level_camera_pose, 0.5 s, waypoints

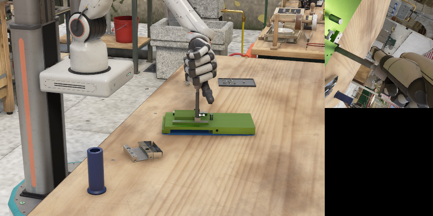R 48 478 1547, -70 23 -68, 70 0 -71, 0, tips 93 135 112, 31 53 96, 8 51 82, -17 50 79, -41 60 92. Base. Camera 1415, 0 34 94, 100 0 0
R512620637430523432570500429000t500500500i500500500m500500500r500500500l500500500 B500500500

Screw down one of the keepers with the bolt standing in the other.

R512620637430522432570500428000t498501501i500500497m500501497r499501498l500500499
